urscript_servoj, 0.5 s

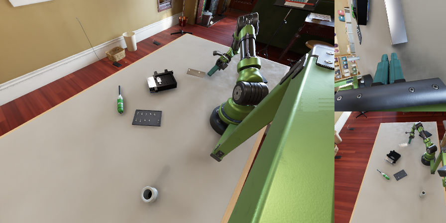R joints 54 61 -19 80 1 126 44, 254 -281 30, 23 84 -50, 17 -54 -83, 7. Camera 28 444 537, 38 -45 -81, -76 -65 0
servoj([0.9416, 1.0596, -0.3358, 1.3911, 0.0157, 2.2023, 0.7760])
rq_move(237)

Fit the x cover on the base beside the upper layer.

servoj([0.9324, 1.0862, -0.3314, 1.3615, 0.0268, 2.1998, 0.7849])
rq_move(232)
